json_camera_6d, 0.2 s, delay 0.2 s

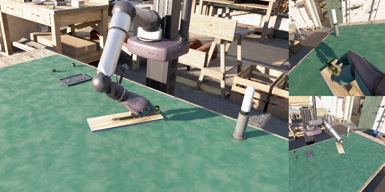R 13 53 1162, 37 40 84, 81 31 -50, 19, tips 15 23 125, 15 71 126, 6 43 72, -10 40 64, -21 40 58. Base. Camera 604, 5 -89 -44
{"arm": {"position": [0.013, 0.053, 1.162], "rotation": [0.457, -0.865, 0.206, 0.809, 0.308, -0.501], "gripper": 0.019, "thumb": [0.015, 0.023, 0.125], "index": [0.015, 0.071, 0.126], "middle": [0.006, 0.043, 0.072], "ring": [-0.010, 0.040, 0.064], "little": [-0.021, 0.040, 0.058]}, "base": [0.000, 0.000, 0.000]}

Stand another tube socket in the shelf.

{"arm": {"position": [0.013, 0.045, 1.158], "rotation": [0.457, -0.865, 0.206, 0.809, 0.308, -0.501], "gripper": 0.020, "thumb": [0.015, 0.022, 0.125], "index": [0.015, 0.072, 0.126], "middle": [0.007, 0.044, 0.073], "ring": [-0.010, 0.040, 0.066], "little": [-0.021, 0.039, 0.059]}, "base": [0.000, 0.000, 0.000]}
